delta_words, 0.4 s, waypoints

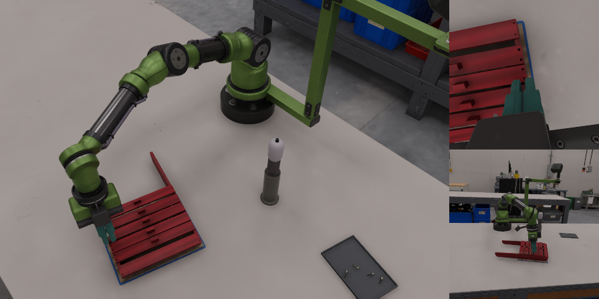R -261 837 527, 7 99 -13, -89 1 -46, 5. Camera 910, 0 73 68, 100 0 0

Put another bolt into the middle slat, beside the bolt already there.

R down 3 away 1 tipaway 0 close 5
